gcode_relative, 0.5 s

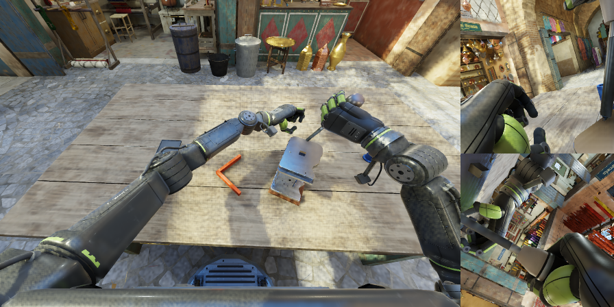R 495 -287 298, 98 -19 -1, 19 98 8, 0, tips 15 42 123, 21 49 124, 6 44 122, -12 47 122, -28 49 109. L 585 -264 150, 6 -74 -67, -51 55 -66, 7, tips 18 -31 106, 18 -63 108, 6 -43 74, -9 -40 66, -21 -39 60. Base. Head 0 50. Camera 99 -3 563, 64 0 -77, 0 -100 0

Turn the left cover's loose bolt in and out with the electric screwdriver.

T1 G91 G1 X-0.1 Y0.0 Z-0.9
T1 M100 (little) 0.0 0.1 0.0
T2 G91 G1 X-0.3 Y-0.1 Z0.2 A0.0 B0.0 C0.0 S7.4
